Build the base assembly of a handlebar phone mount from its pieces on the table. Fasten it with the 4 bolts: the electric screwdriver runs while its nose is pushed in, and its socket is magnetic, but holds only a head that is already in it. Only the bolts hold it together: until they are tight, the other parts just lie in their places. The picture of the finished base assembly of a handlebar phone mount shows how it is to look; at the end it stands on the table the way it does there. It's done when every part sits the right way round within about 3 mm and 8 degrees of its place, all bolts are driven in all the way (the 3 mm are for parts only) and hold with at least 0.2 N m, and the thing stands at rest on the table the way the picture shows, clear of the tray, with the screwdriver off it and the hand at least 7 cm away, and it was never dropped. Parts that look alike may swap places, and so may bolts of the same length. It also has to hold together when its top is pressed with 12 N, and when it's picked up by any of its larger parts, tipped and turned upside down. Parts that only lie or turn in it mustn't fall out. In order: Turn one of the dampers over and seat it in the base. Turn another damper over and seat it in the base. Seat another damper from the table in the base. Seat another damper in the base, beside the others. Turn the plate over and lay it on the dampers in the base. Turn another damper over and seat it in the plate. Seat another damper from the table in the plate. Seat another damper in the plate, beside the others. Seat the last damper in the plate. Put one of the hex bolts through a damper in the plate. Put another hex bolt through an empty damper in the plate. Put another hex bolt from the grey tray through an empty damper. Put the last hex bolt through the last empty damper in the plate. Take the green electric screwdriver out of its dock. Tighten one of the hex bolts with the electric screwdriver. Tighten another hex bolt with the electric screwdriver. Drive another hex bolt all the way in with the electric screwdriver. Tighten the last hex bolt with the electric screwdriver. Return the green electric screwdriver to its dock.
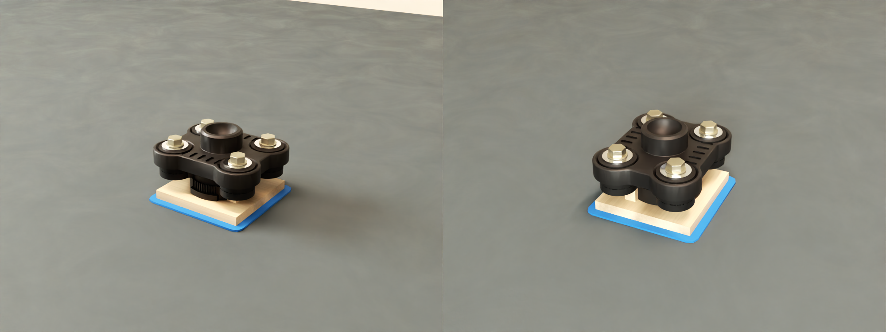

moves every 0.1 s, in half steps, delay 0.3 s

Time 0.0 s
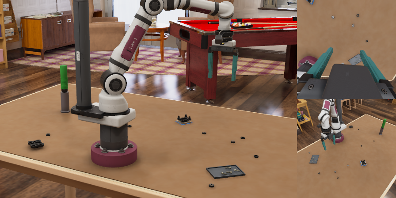C517 R565605682501600498590499456080

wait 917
R503496503496496499500
R508494507490492499500
R513500511484486499500
R517510512480482498487
R520518515478478497500
R522522518474476496474
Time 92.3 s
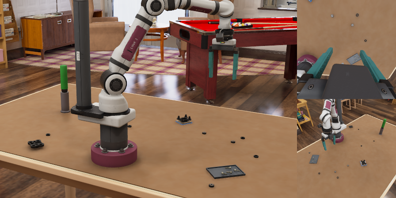C517 R566605683501600493591496459080

R524524518474476496500
R524526516474476496484
R523530514474476496500
R522530516475476494487
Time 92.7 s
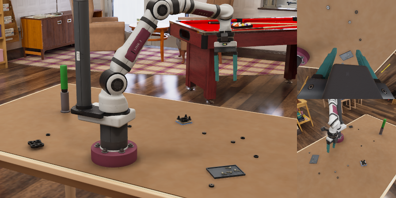C517 R571610686507596474597487479054

R524532516475476494500
R524534516474476496500
R522536516472476495500
R520538517474476496500
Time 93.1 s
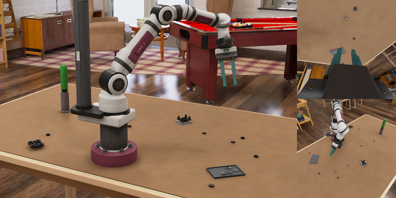C517 R575616689515590459598483497027

R522540516474476496500
R522542516474476496500
R522544516474476496500
R524544516474476496500
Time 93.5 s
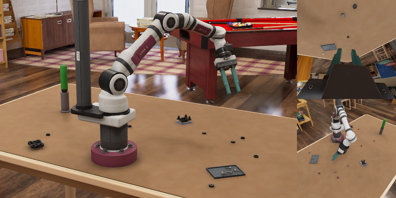C517 R580625692527578444596482521027

R525548519474476496500
R524552518474474496500
R522556518474474496500
R522562518474476496500
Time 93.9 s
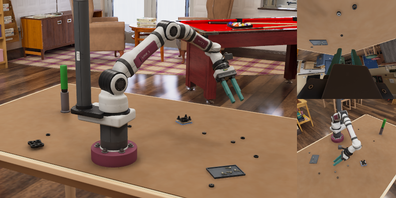C517 R585635696539565435590486541027

R524570518474476496500
R524576518476476496500
R520576515480478496500
R515572511484484497500
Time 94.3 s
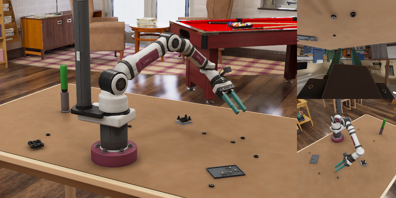C517 R589647698551552432582492556027

R509562505490488499500
R506552502494492498500
R502538501
R502526501500498500500
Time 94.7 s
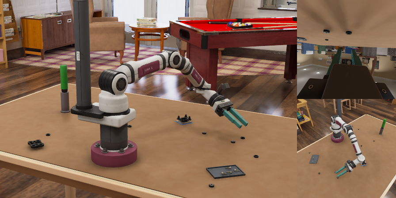C517 R593662701561541432574500567027

hold
R500504500
R500500500
hold
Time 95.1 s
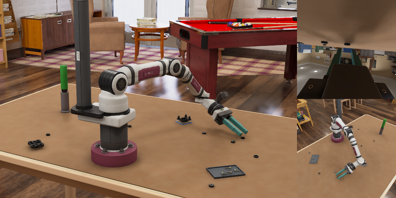C517 R594670701563539433572501569027

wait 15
R500504500
R502512501
R502516501
R500514500
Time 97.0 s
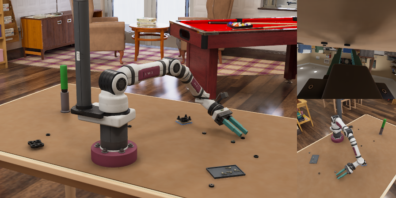C517 R594670701563540434572501569027

R500508500
hold
hold
hold
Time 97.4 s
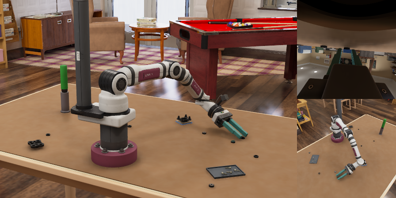C517 R594673701563540433572501569027

hold
hold
hold
hold
R500500500500500500473
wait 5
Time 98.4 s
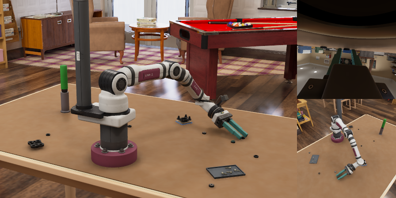C517 R594673701563540434572501569027

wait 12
R497492501
R497480503503500503500
R491474508510500509500
R483474513516500516500
R477478518520500521500
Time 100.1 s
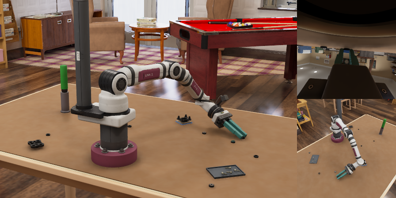C517 R594672701564540434572501569016

R476482522523500526500
R476486522525500527500
R474490521527500528500
R474492521527500528500
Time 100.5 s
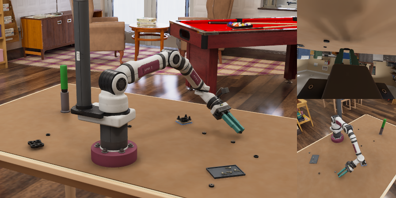C517 R590667704559553439571501570016

R476494522527500528500
R478496522527500528500
R478496522525500527500
R476496522525500527500
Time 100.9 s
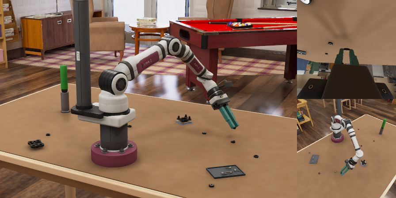C517 R585664708547573451571502571016

R476496522527500526500
R476498522527500526500
R474498521527498528500
R474500521527498528500
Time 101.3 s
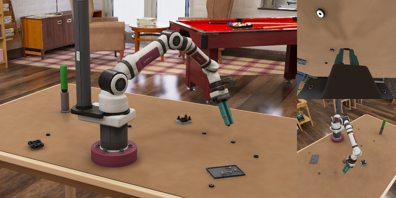C517 R580663713531589466570502571016

R474500521527500528500
R474502521527500528500
R477502520527500528500
R476502522527500526500
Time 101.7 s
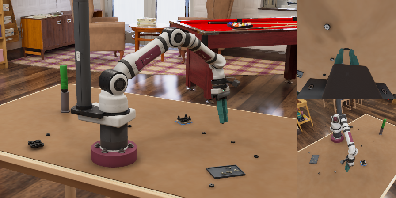C517 R575662717514598485569501572016

R476502522527498526500
R478502522525498527500
R476504522525500527500
R476504522527500526500
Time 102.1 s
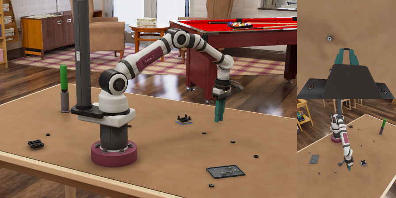C517 R569662722494600504569501572016

R476504522527500526500
R476506522527500528500
R476506522527498526500
R474508521527498526500
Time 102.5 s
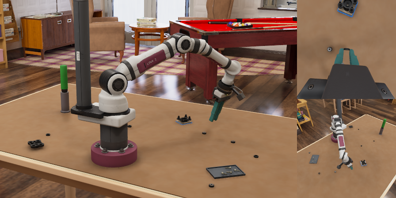C517 R565662726475594522568500573016

R474508521525500525500
R477510520524500525500
R477512520524500523500
R482516517521500519500
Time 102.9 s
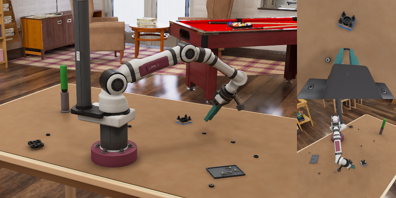C517 R559664731458582539567499574016

R485520514516500516500
R491520510511500510500
R494520504506500506500
R497516501
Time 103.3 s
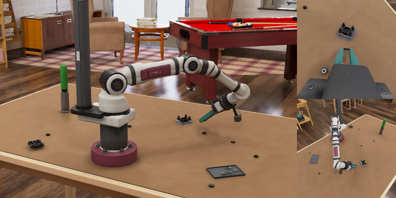C517 R555666735445566551567498574016

hold
hold
hold
hold
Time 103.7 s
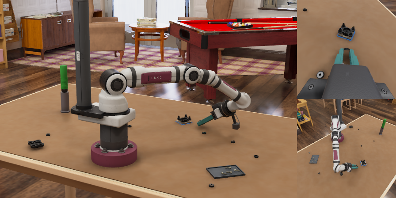C517 R553670736441560555567498574016

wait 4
R500504500
R502508501
hold
R500502500
hold
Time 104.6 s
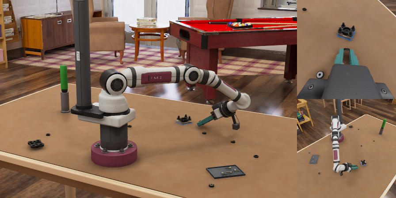C517 R554671736441560555567498574016

hold
hold
hold
hold
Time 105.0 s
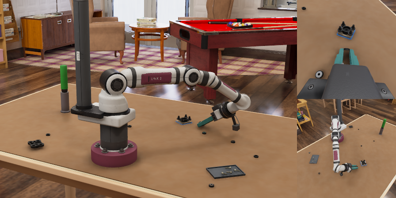C517 R554672736441560555567498574016

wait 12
R500500500500500500515
R500500500500500500511
hold
hold
hold
hold
hold
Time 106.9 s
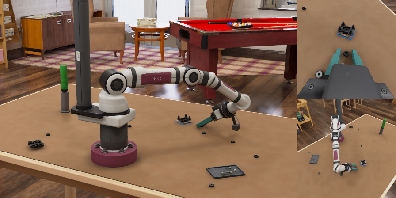C517 R554672736441560555567498574029

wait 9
R500494500499500497500
R500486500497500495500
R500486500492498491500
R501490498489494484500
R501494498484492478500
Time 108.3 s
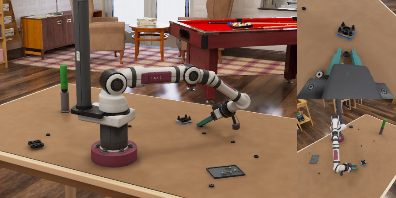C517 R554670736443561554567498574027

R501496498483492475500
R501498498481490473500
R501498498480490472500
R500498500480492472500
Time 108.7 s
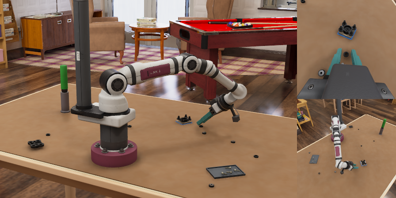C517 R554669736449573546564496577027

R503500499480492472500
R503502499480490472500
R503502499480490472500
R501500498480492472500
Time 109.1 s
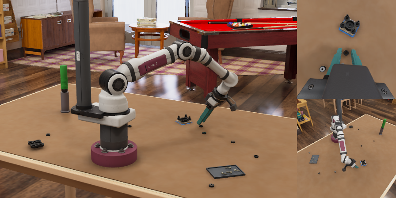C517 R554669736463587532558495581027

R500500500480492472500
R502500501481492475500
R502502501484492478500
R500504500487494481500
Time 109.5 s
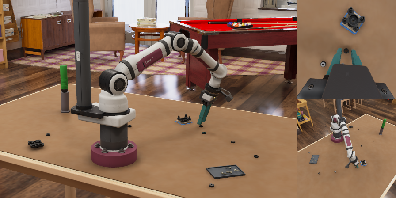C517 R554669735481597516551496586027

R498504499489494484500
R500504500492496487500
R500504500494498492500
R501504498496498494500
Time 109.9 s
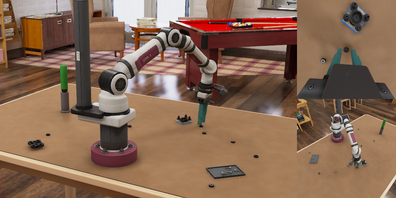C517 R554670736496600505546498589027

hold
R500500500500500500500
hold
hold
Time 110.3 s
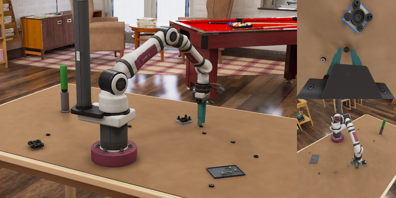C517 R554671735502600501544499590027

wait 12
R500504500
R500510500
R500514500
R500512500
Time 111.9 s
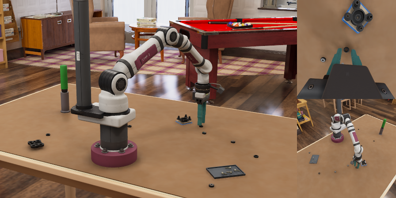C517 R554670735502600501544499590027

R501508498
hold
hold
hold
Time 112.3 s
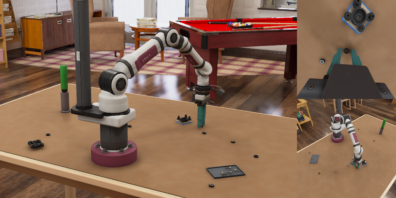C517 R554673735502600501544499590027

hold
hold
hold
hold
R500500500500500500473
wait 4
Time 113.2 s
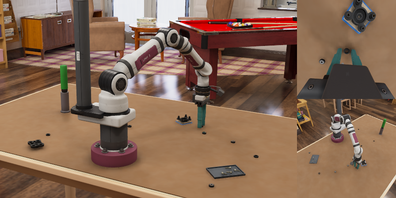C517 R554673735502600501544499590023

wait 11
R499492502
R499480502
R490466505499498497500
R476454509495496496500
R459454516492494493500
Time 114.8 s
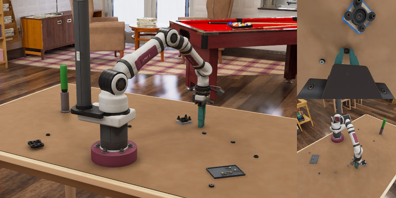C517 R554673735502600501544499590016

R444464524491492489500
R439476526494492487500
R441488527496492488500
R450502524497492491500
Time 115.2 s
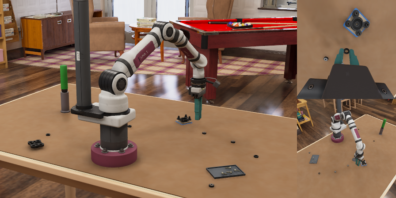C517 R548663738507600497541500591016

R462512519496494492500
R477516512499496496500
R489518503
R496512501
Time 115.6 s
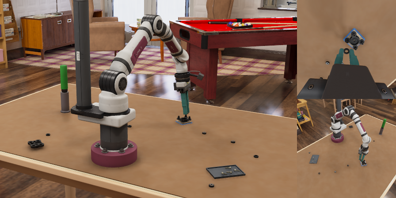C517 R537661743516599495536499593016

hold
hold
hold
hold
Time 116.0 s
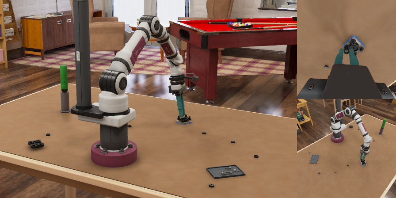C517 R534665744518598495535499594016

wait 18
R500504500
R502510501
R502514501
R500514500
R500512500
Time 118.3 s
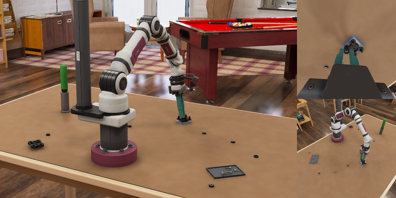C517 R534665744517598495535499594016

R498508499
hold
hold
R500502500
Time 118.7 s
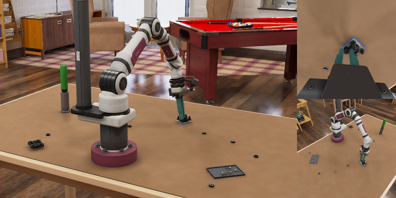C517 R534668744517598495535499594016

hold
R500504500
R503504499501500503500
R503504499502500507500
R503504499505500510500
R503504497506500513500
R503506497506500515500
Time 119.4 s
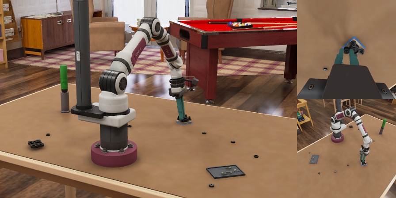C517 R534668744517599495535499594016

R503506499504500512500
R501508498504500508500
R500508500501500504500
R498508499
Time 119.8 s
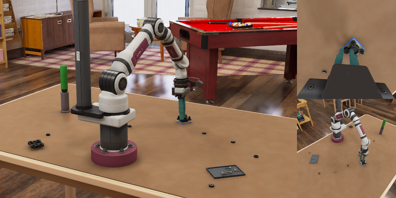C517 R534668744505600500535498594016

hold
R497506501
R499504502
R500504500
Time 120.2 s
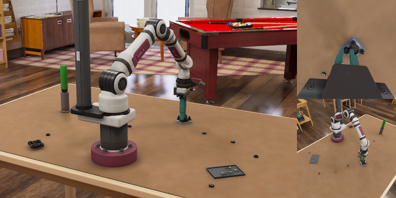C517 R534668744502600501535498594016

hold
hold
hold
hold
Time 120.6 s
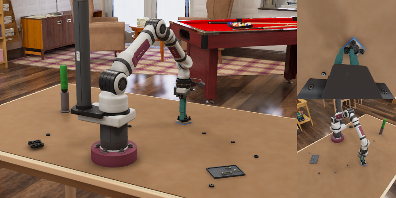C517 R534668744502600501535498594016

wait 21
R500504500501500509500
R500504500501500515500
R502504501501500515500
R500502500502500513500
hold
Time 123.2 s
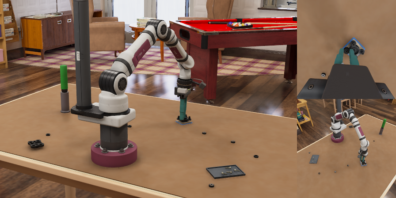C517 R534668744497600502535500594016

R497502501
R496502501500500494500
R496502501500498487500
R496502501499492485500
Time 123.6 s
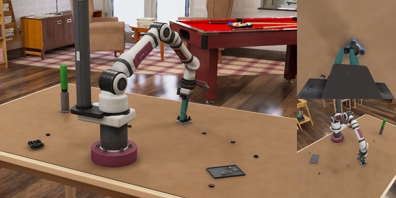C517 R534668744490599502535501594016

R497504501498490487500
R500506500500506494500
R500506500500520500500
R502504501500504500500
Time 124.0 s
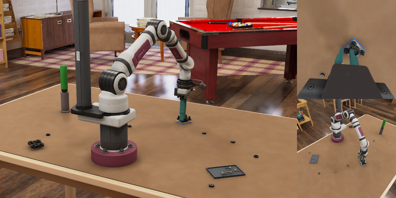C517 R534669744500600501532499595016

R502504501500482500500
R502504501500488500500
R500504500500506500500
hold
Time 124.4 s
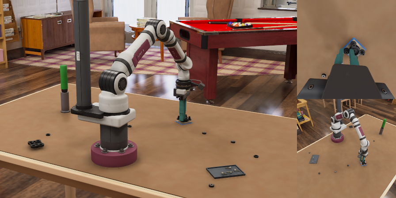C517 R534669744502600501534498594016

R500502500
hold
hold
hold
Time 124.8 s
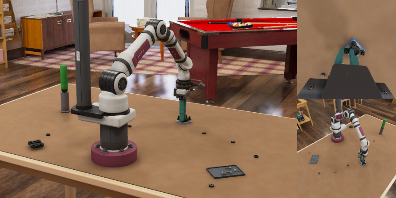C517 R534669744502600501535498594016

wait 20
R502502501500500500515
R502502501500500500506
hold
R500500500
hold
hold
hold
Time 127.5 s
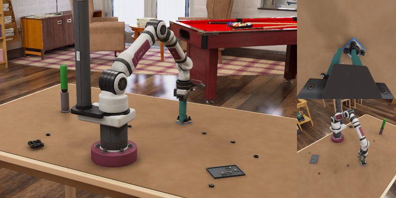C517 R534669744501600501535499594023

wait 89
R500486500
R498470499
R480460498497506497500
R455456496489514494505
R431460492484518493500
